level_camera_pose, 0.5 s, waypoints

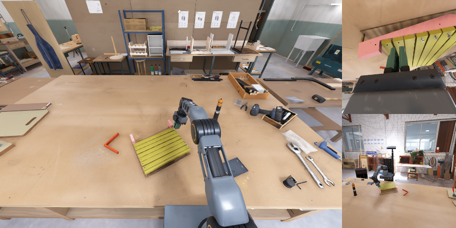R 41 639 616, -29 94 -19, 49 -2 -87, 6. Base. Camera 1507, 0 65 76, 100 0 0
R510660404471594481549498413006 B500500500

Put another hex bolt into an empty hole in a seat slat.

R511661404471594481549498413000
